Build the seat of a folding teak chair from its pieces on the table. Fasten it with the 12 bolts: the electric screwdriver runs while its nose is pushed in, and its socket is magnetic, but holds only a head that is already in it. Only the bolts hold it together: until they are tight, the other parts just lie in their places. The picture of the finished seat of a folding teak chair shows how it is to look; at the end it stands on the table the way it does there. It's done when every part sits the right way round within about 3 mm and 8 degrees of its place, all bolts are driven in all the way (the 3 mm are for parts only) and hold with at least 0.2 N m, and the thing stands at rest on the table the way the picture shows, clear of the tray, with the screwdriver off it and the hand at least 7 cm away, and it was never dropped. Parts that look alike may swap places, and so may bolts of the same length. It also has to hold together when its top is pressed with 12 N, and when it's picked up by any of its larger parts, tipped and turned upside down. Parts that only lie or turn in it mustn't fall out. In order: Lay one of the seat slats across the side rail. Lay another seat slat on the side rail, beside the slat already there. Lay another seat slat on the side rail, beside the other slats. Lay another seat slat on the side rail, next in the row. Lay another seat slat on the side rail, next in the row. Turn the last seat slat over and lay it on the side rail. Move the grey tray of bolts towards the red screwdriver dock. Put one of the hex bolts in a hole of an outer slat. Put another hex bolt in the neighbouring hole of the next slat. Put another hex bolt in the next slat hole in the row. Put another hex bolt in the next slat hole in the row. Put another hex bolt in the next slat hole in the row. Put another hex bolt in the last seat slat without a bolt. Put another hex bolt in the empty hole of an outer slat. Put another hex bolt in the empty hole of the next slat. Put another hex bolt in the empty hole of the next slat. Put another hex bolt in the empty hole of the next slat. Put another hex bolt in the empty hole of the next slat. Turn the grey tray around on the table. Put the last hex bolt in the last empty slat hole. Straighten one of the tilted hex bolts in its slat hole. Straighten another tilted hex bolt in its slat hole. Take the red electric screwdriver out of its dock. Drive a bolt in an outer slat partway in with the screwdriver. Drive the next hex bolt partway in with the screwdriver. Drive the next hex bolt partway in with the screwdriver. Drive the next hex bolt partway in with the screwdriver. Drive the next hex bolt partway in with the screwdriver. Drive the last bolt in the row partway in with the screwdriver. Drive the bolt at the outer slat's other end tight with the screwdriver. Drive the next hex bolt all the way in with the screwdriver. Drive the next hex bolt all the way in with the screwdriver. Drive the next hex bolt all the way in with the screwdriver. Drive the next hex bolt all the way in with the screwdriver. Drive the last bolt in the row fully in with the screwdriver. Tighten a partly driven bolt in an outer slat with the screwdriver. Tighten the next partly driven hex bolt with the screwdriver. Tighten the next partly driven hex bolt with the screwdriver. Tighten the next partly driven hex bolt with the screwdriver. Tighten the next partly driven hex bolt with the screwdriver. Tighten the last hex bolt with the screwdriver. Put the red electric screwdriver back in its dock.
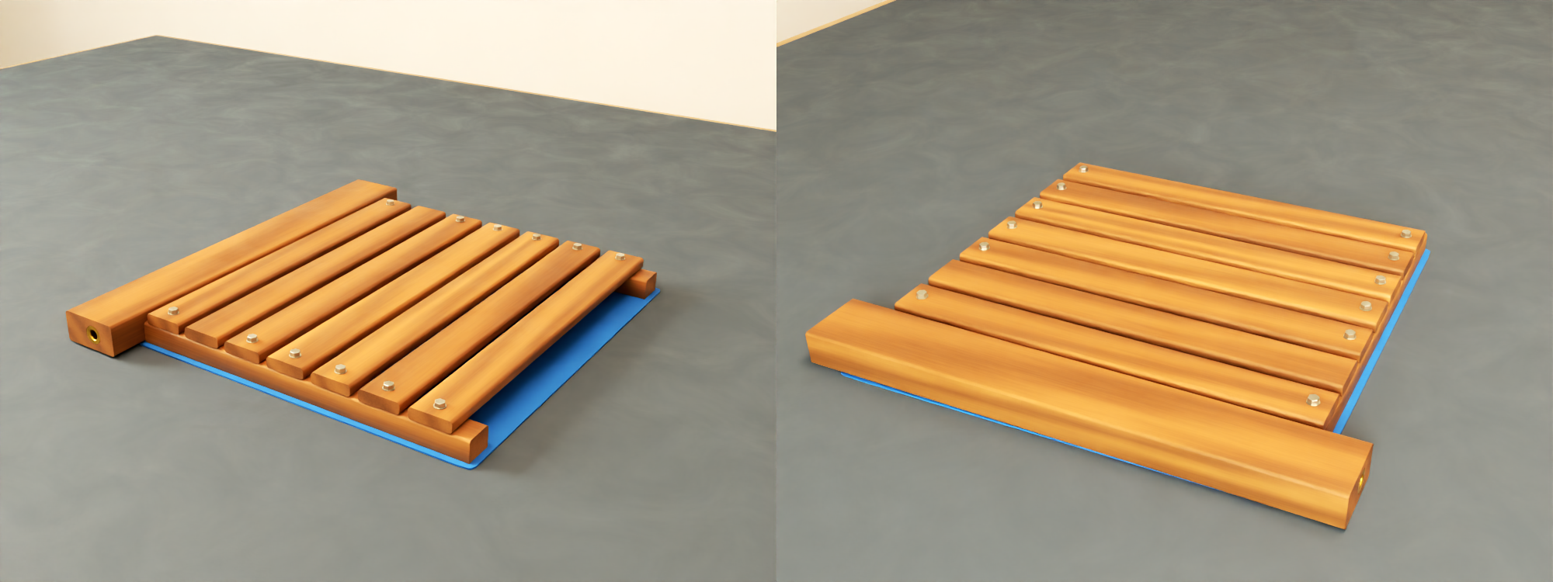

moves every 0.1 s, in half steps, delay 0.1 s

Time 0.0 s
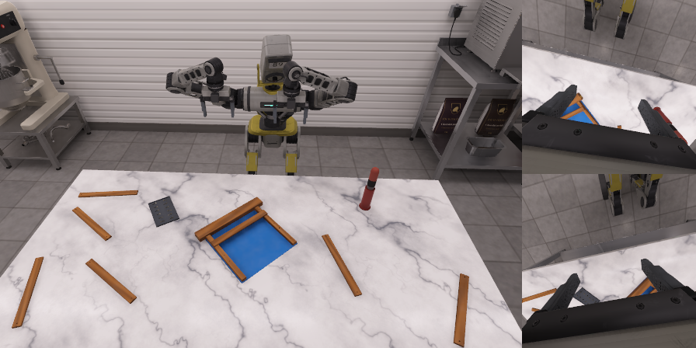C540 R455673553500600500600500493110e404651592 L530670533500600500600500493110e590648557

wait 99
R500492500 L500492500
R500478500e500478500 L500478500e500478500
R500464500e497460501 L500464500e503460499
R500454500e497450501 L500452500e503450499
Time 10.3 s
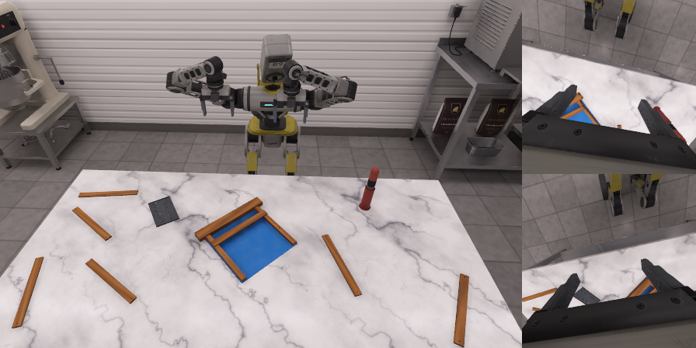C540 R455671553500600500600500493110e404649592 L530668533500600500600500493110e590646557

R500446500e498444499 L500446500e501444498
R500440500e498438499 L500440500e501438498
R500438500e496436498 L500438500e504436495
R500440500e493436495 L500442500e506436492
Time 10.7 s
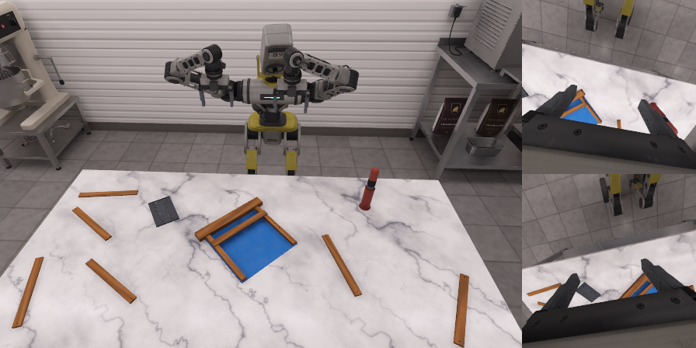C540 R455659553500600500600500493110e405638593 L530656533499600500600501493110e589634558

R500450500e490440494 L500450500e509440489
R500460500e488450493 L500458500e510448487
R500472500e486462492 L500472500e511462485
R500488500e488478493 L500488500e510478487
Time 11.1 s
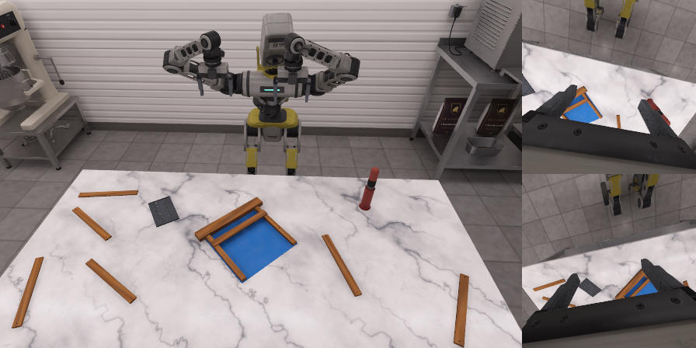C540 R455647553500600500600500493110e405627593 L530644533499600500600501493110e589623558

hold
hold
hold
hold
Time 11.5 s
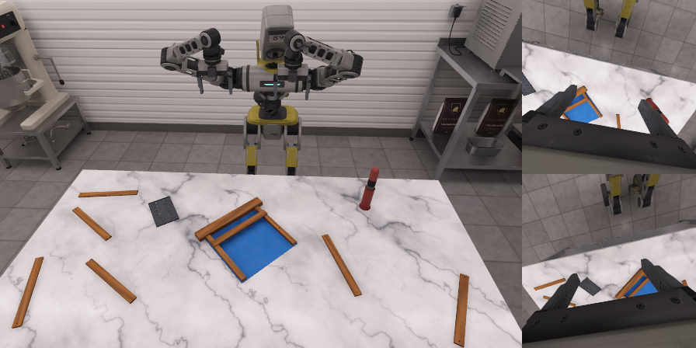C540 R455646553500600500600500493110e404624592 L530643533500600500600500493110e590620557

hold
R500498500 B500500502
R503498497 L503498499 B501500506
R509500495500498500500 L510500502500498500500 B502500513
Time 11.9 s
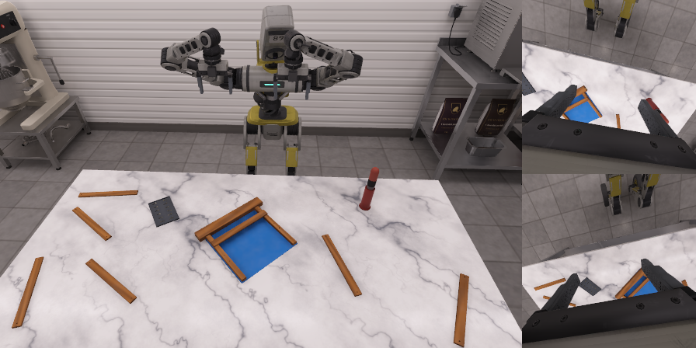C540 R455646553500600500600500493110e404624592 L530643533500600500600500493110e590620557

R513500490500494500500 L516500502500494500500 B504500520
R516500487500494500500 L521500502500494500500 B505500527
R518500488500494500500 L521500502500494500500 B506500533
R517500490500494500500 L519500506500494500500 B506500539
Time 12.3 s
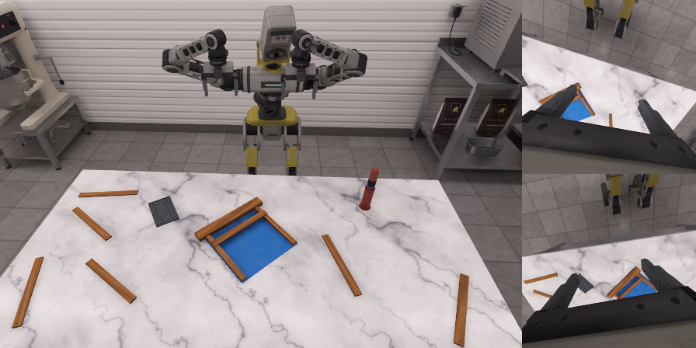C540 R462645546500600500600500502110e408623582 L539643533500600500600500502110e597621561

R517500490500494500500 L519498506500494500500e517496511 B507501545
R518500492500494500500 L518500508500496500500 B508501551
R518498492500496500500 L519500506500496500500 B510500556
R516500492500496500500 L515500506500494500500 B511500561
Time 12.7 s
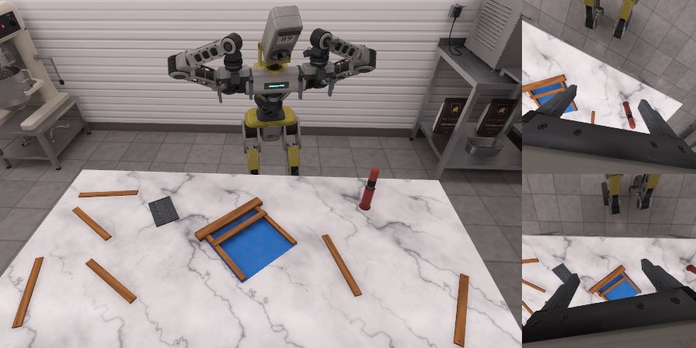C540 R478646535500600500598500521110e420622562 L557643536500600500598500520110e610621572

R514500493500496500500 L512498507 B511501565
R514500497500496500500 L514500508500496500500 B511501569
R515500500500496500500 L513500510500496500500e508496512 B512501573
R512500498500496500500 L510500508500496500500 B513501576
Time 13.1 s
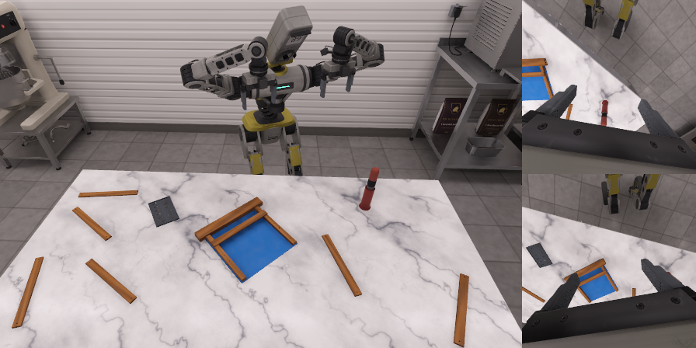C540 R502645523500600500591500542110e439621538 L578643543500600499591500542110e623621589

R510500498 L507500505 B513501579
R509500499498498499500 L507500505502498501500 B513501580
R506500500498498499500 L504498506 B514501582
R504500502500498500500 L502500505500498500500 B514501583
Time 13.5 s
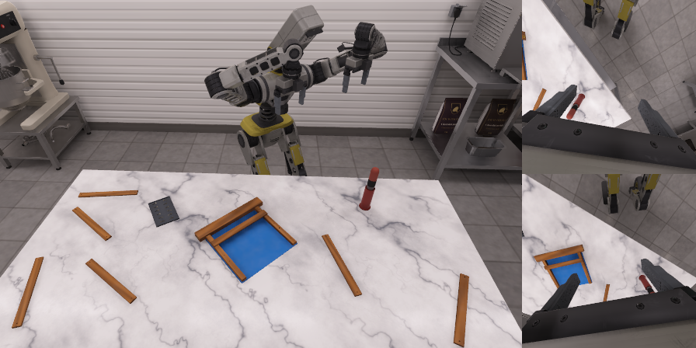C540 R532646518500600500576500565110e466621516 L600643556500600500577500564110e631621612

R504500502 L503500503 B514501583
B514501582
B513501581
B513501580
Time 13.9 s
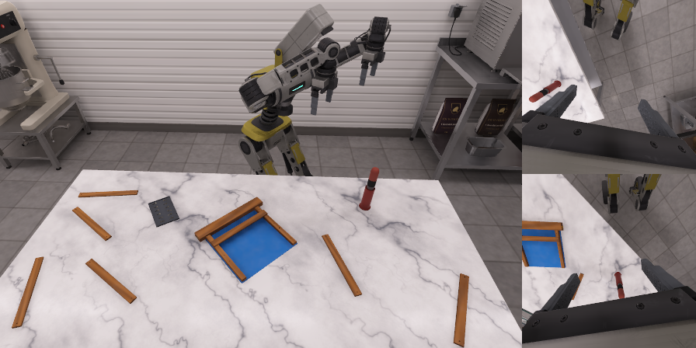C540 R562645519500600500557500582110e499621501 L617643574500600500557500582110e633621636

R498500499 L499500497 B513501578
R496500498 L498500495 B513501576
R493500495500502500500 L499500493500502500500 B512501573
R492498494 L499500493 B511501569
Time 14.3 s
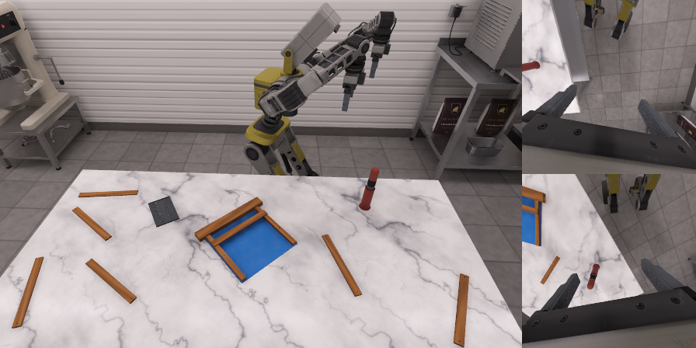C540 R588646528500600500535500594110e531621495 L628643594500600500536500593110e629621658

R492500494500504500500 L498500490500504500500 B511500564
R490500494 L499500487 B510500560
R489500489500504500500 L500500485500504500500 B509500555
R489500489500504500500 L499500487500504500500 B509501550
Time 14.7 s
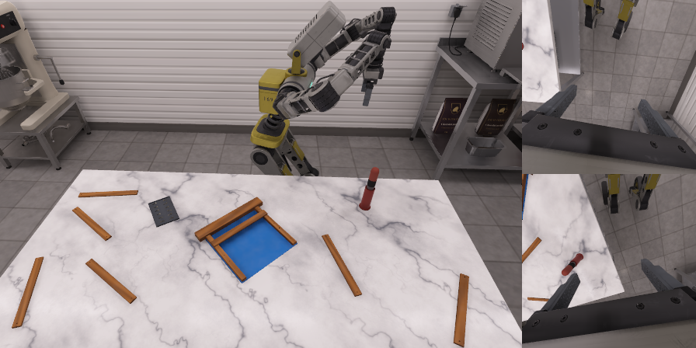C540 R606646537500600500518500598110e557621494 L634643610500600500518500598110e622621673

R489500489500504500500 L499500487500504500500 B508501544
R489500489500504500500 L502500484500504500500 B506500539
R488500486500506500500e482498490 L501500481500506500500 B505500532
R487500484501506498500 L501498481500506500500 B504500526
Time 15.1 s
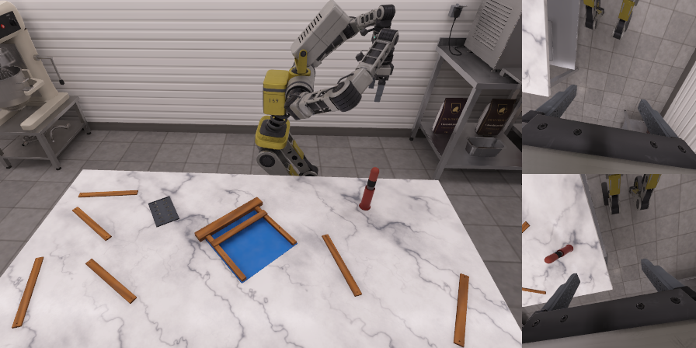C540 R616646545500600500507500600110e574622496 L637643620500600499507501600110e617620682

R489500485500506500500 L504500480500506500500 B503500519
R487500484500506500500 L504500480500506500500 B502500512
R485500483500506500500 L502500479501506498500 B501500505
R487500484500506500500 L502500479501506498500 B498500501
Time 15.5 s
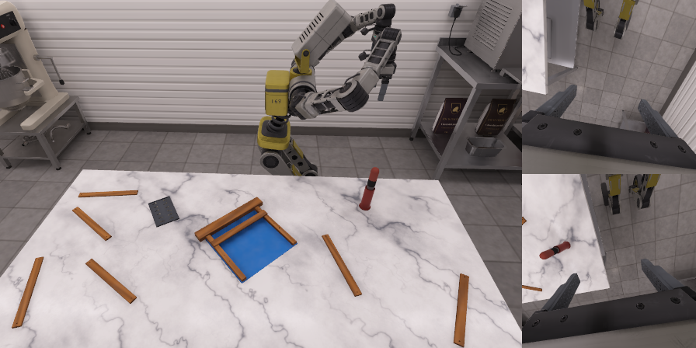C540 R619646546500600500506500600110e578623496 L638643622500600499506501600110e615620682

R490500487500504500500 L501500483500504500500 B494500500
R492498492500502500500 L499498491 B489500500
R495498496 L499498497500502500500 B483500500
B478500500
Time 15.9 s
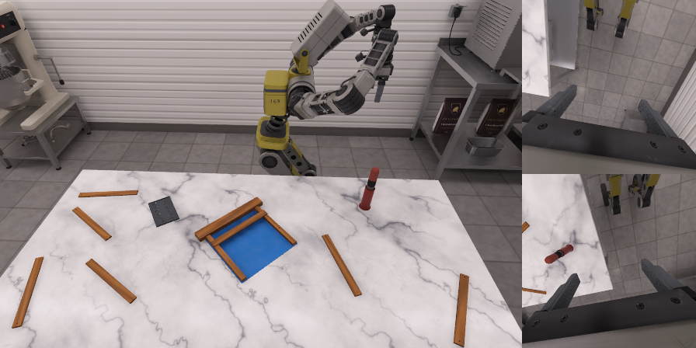C540 R614646544500600500509500600110e574624494 L636643619500600500509500600110e613620680

L498500499 B473500500
B468500500
B463500500
B459500500
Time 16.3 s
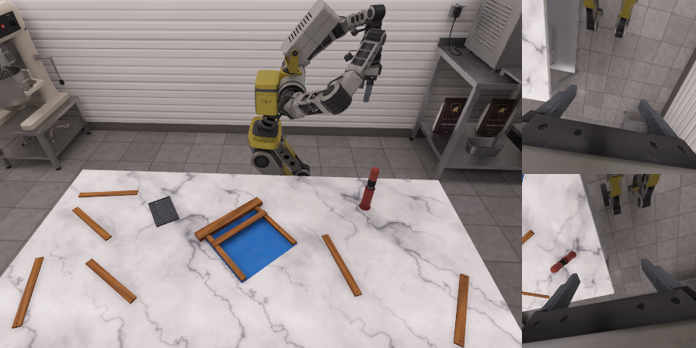C540 R603646545500600500509500600110e562624495 L624643620500600500510500600110e601620680

B455500500
B451500500
B447500500
B443500500
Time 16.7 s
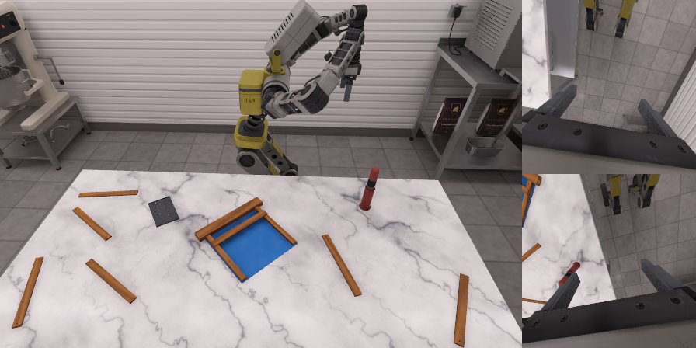C540 R583646547500600500509500600110e543624497 L605643622500600500510500600110e582620682

B440500500
B438500500
B435500500
B433500499
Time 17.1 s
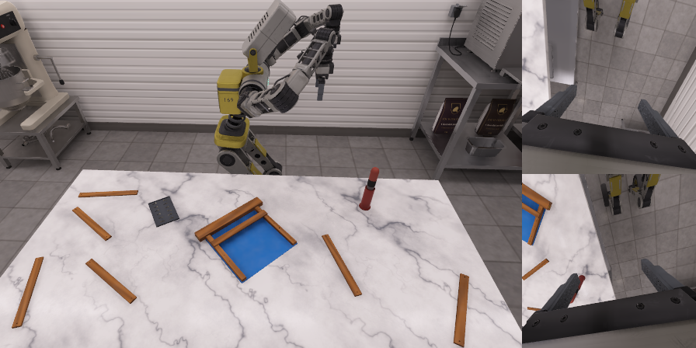C540 R557645549500600500509500600110e516624499 L578643624500600500510500600110e555620685

B431500499
B429500500
B428500500
B427500500
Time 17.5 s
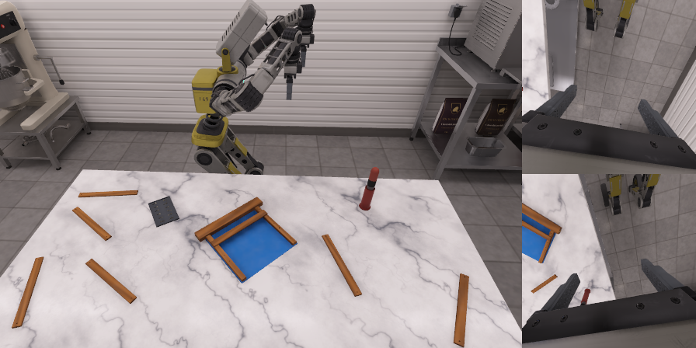C540 R526646552500600500509500600110e486624502 L548643627500600500510500600110e525620687

B427500500
B427500500
B428500500
B428500500
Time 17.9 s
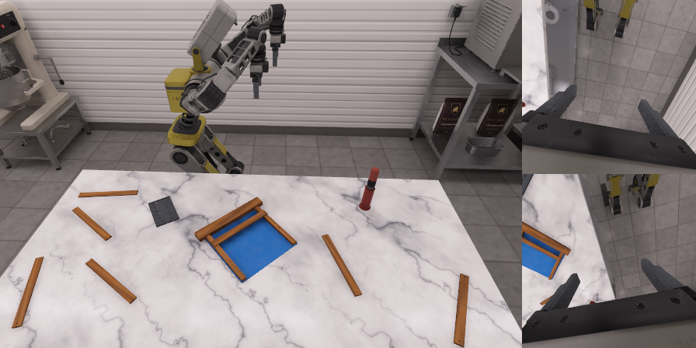C540 R493645555500600500509500600110e453624505 L515643630500600500510500600110e492620690

R500500500 B429500500
B431500500
B433500500
B435500499
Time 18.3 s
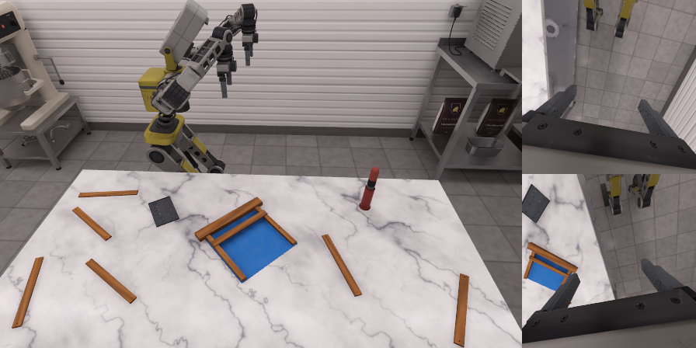C540 R462645558500600500509500600110e422624508 L484643633500600500510500600110e461620693

B437500499
B440500500
B443500500
B447500500
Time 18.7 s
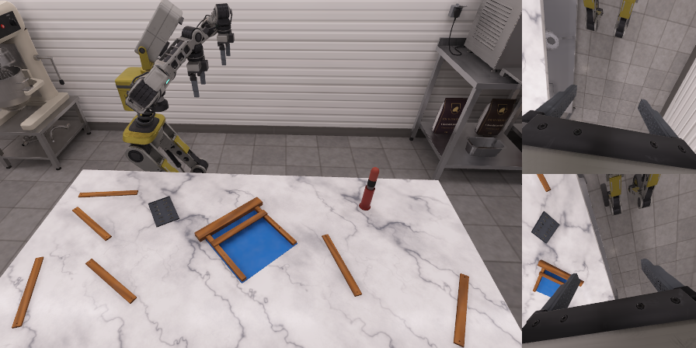C540 R434645560500600500509500600110e394624511 L456643635500600500510500600110e433620696

B451500500
B455500500
B459500500
B463500500
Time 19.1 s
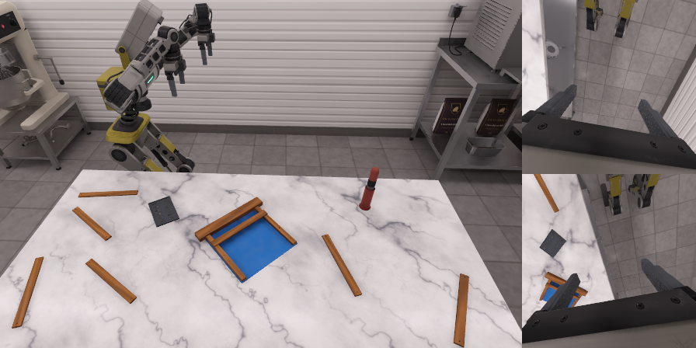C540 R412645562500600500509500600110e371624513 L434643637500600500510500600110e411620698

B468500500
B473500500
B478500500
B483500500
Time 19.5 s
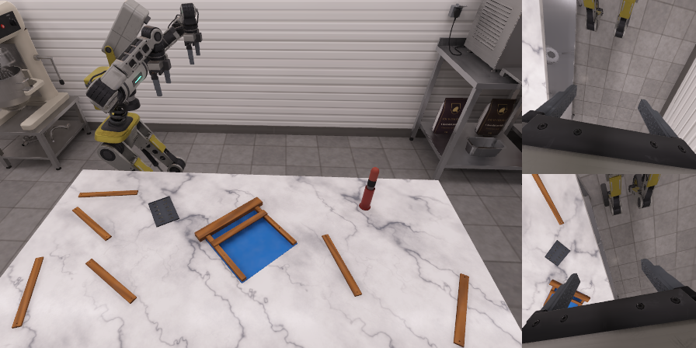C540 R397645564500600500509500600110e357624514 L419643639500600500510500600110e396620700

B488500500
B493500500
hold
hold
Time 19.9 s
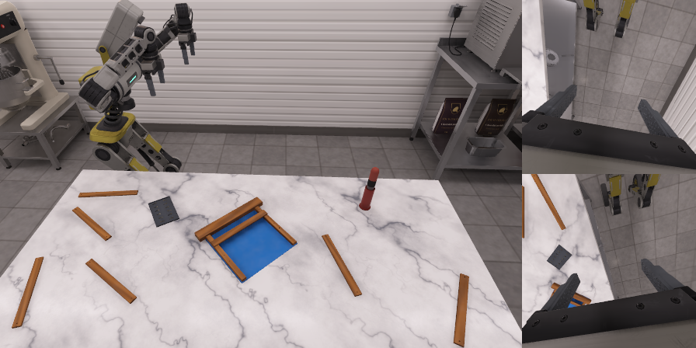C540 R391645564500600500509500600110e351624515 L413643639500600500510500600110e391620700

hold
hold
hold
hold
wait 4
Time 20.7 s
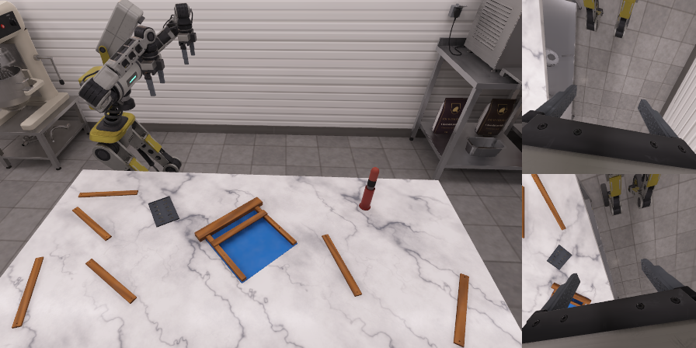C540 R392645564500600500509500600110e351624515 L414643639500600500510500600110e391620700

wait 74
R501504498502502501500
R500514489508510506500e487506490
R500530478516522513500
R503546467525534519500e474536468
R505558461531542524500
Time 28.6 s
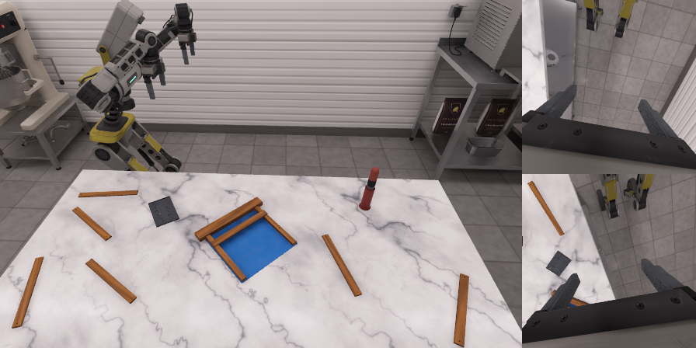C540 R392649562496600507518494598110e349626512 L414643640500600500510500600110e391620700

R507562457532548526500
R508562456532550528500
R506560455532550526500
R503562451530552528500
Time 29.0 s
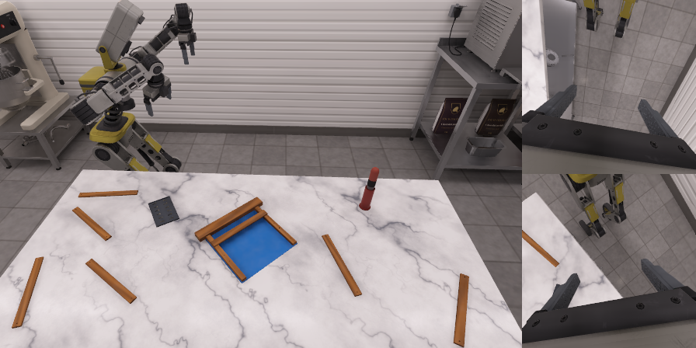C540 R393662553483592534553479582110e342639504 L414643639500600500510500600110e391620700

R500564448525554528500
R497564445522556526496
R493562443521556528500
R490562442518556529488
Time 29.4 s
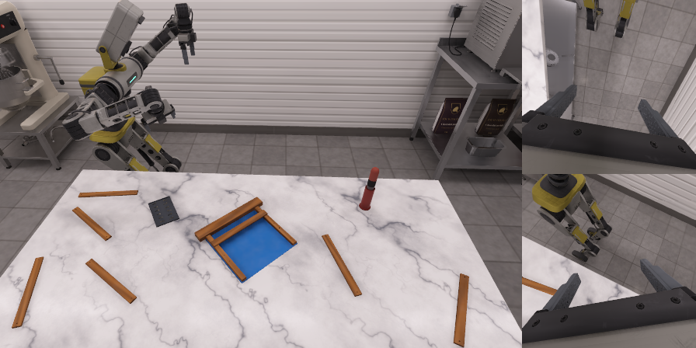C540 R393676541486579559585480548106e332651499 L414643639500600500510500600110e391620700

R488564441516556528500
R483562437514558528479
R479562435512558529500
R476562434509558530484
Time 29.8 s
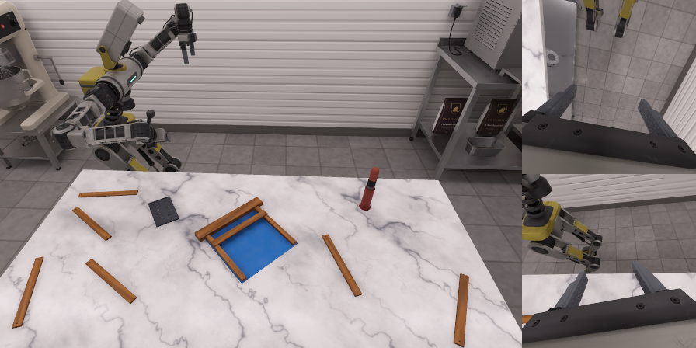C540 R390690528499568573600497505073e319660497 L414643639500600500510500600110e391620700

R472560428507558529500
R467558423506558528493e447530508
R463556422503556529500
R459552422501556529500
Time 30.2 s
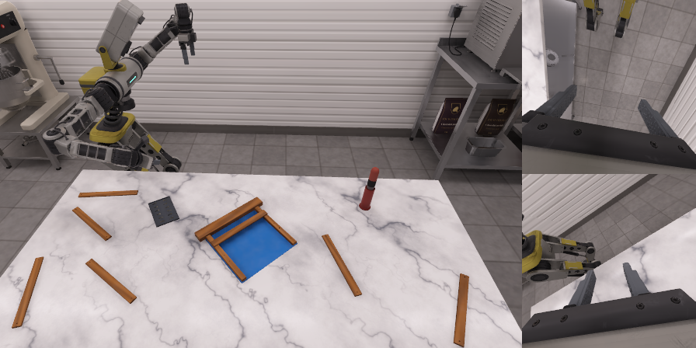C540 R384704512518565574590520461050e307666499 L414643639500600500510500600110e391620700

R453550424502556527500e453520515
R449548425500554526500
R445548423498552525500
R439546423497552527500
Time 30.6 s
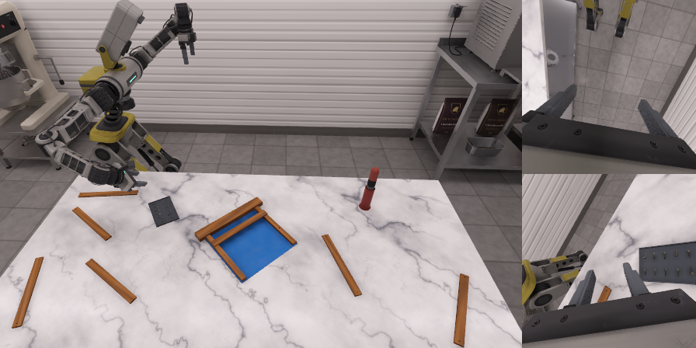C540 R374715495533569564560537429050e297670502 L413642639500600500510500599110e391619700

R438538425496552524500e461506516
R436534424494552524500
R433534422494552524500
R431532421493550521500
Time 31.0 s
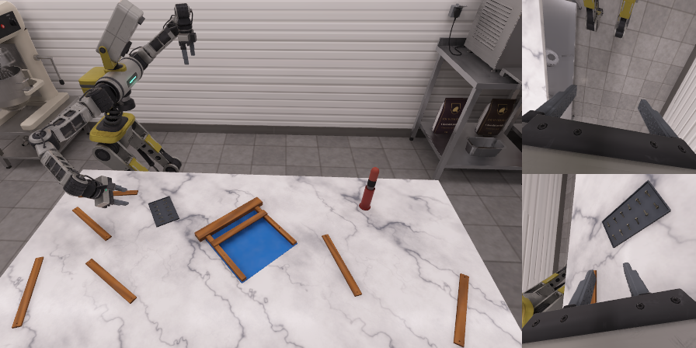C540 R359724478542577547519543412050e288671505 L414643639500600500510500600110e391620700

R430532423493550521500e478500512
R427528426492550520500
R423522429490550520500
R421518430490550520500
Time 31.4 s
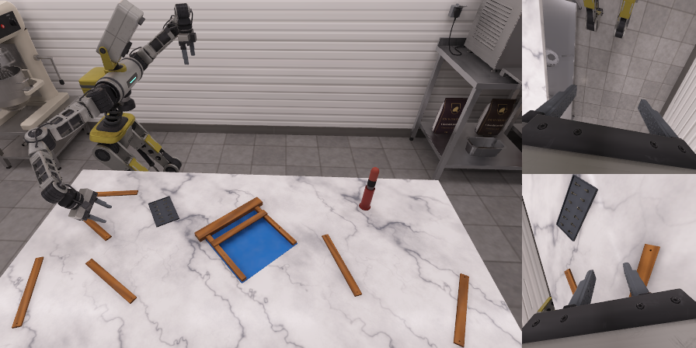C540 R344731461543586526477539411050e283670508 L414643639500600500510500600110e391620700

R419516429489550517500
R420512426487550516500e491494507
R419510423485550515500
R419510423483550515500
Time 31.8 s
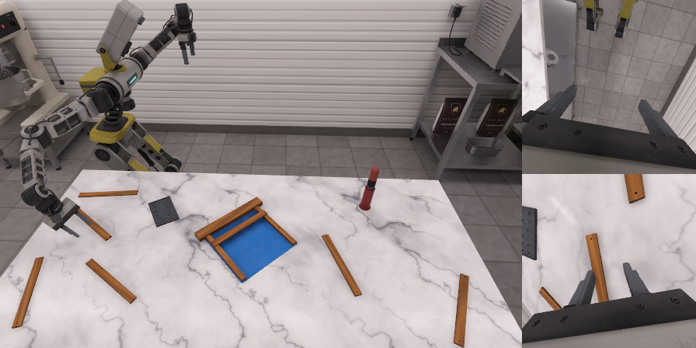C540 R326734445537593503440526424050e280668510 L414643639500600500510500599110e391620700

R419506423481552514500
R422498422479552513500
R427494420478550512500
R438494425476546510500e517504490
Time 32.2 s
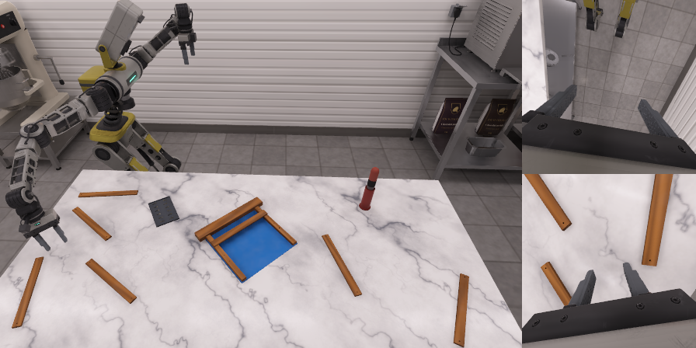C540 R307735428523595478413510451050e281666509 L414643639500600500510500600110e391619700

R456494445482534508500
R473494467488520504500
R489498485493510501500
R497500497
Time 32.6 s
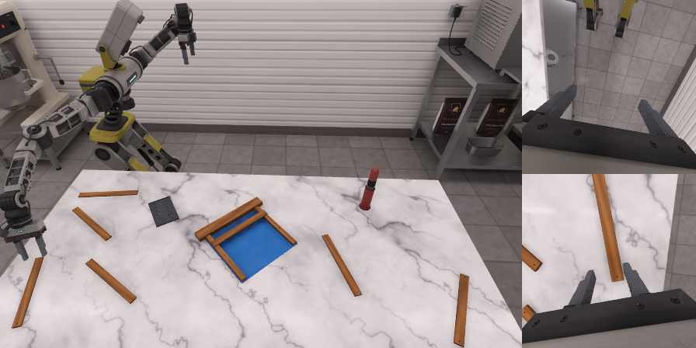C540 R297733416511592461403501475050e284666507 L414643639500600500510500600110e391619700

hold
R500500500
hold
R500502500500500500496
R497514501
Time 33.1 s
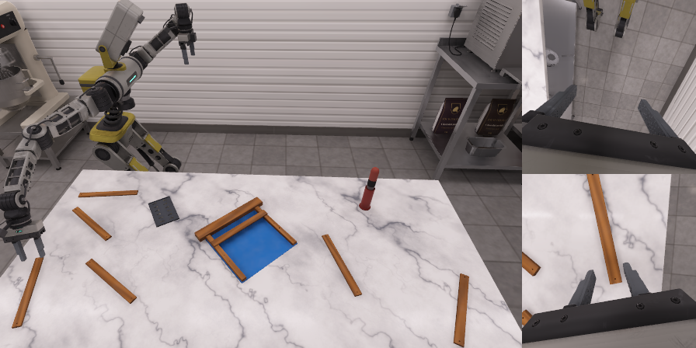C540 R296733415510591460403500477050e284666507 L414643639500600500510500600110e391619700

R495530502502500501495
R496534500
R494530500
R496524500
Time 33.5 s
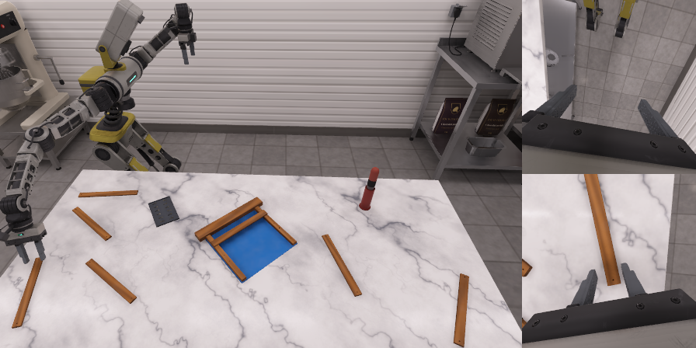C540 R295739416509592461403500477043e285669507 L414643639500600500510500600110e391619700

R500520500
R501512498
R500504500
hold
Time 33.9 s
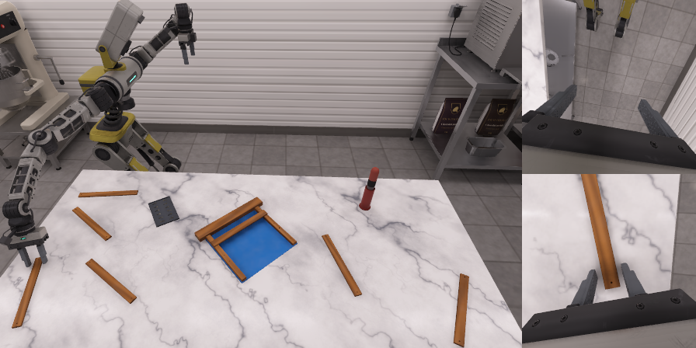C540 R295743415509592461403500477043e287672506 L414643639500600500510500600110e391619700

R500500500500500500496
hold
R500500500500500500496
hold
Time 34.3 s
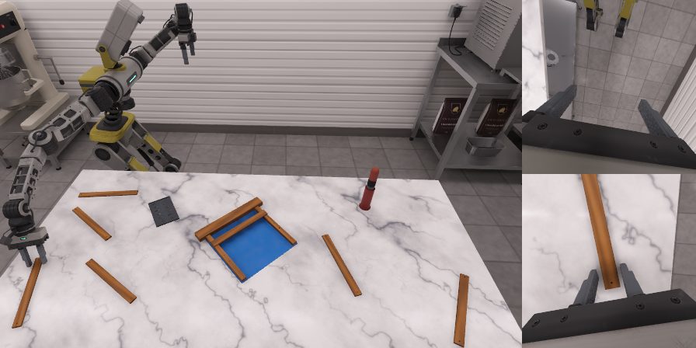C540 R295743416509592461403500477039e287672506 L414643639500600500510500600110e391619700

R500500500500500500496
R500500500
R500500500500500500496
hold
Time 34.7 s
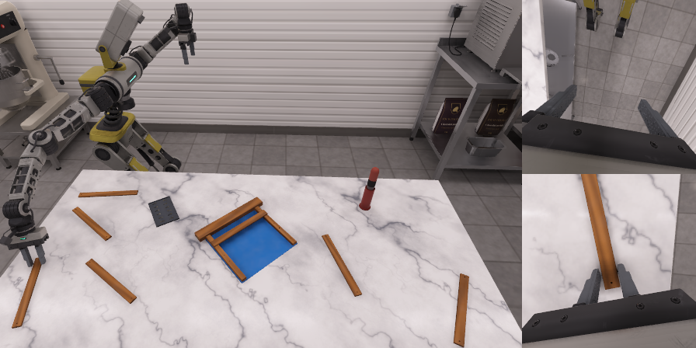C540 R295743416509592461403500477031e287672506 L414643639500600500510500600110e391619700

R500500500500500500496
hold
R500500500500500500496
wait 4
R499500502
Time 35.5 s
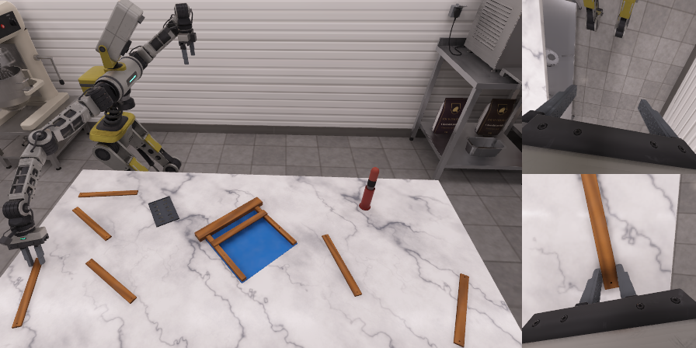C540 R295743416509592461403500477026e287672506 L414643639500600500510500600110e391619700

R501500513
R504498532
R505498552
R507500566
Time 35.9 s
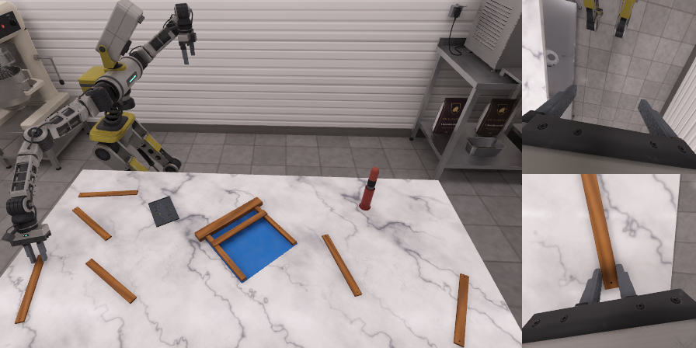C540 R296743420509592461403500477026e282669508 L414643639500600500510500600110e391619700

R509500571e445462540
R511500572
R509500571
R507500572
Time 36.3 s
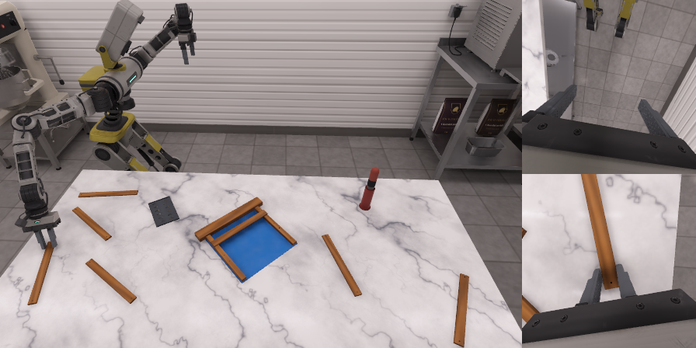C540 R298743436509591461403500477026e270660517 L414643639500600500510500600110e391619700

R505500571e470470535
R508500570e477466529
R509500558e494456515
R504502543500500500518e507454503
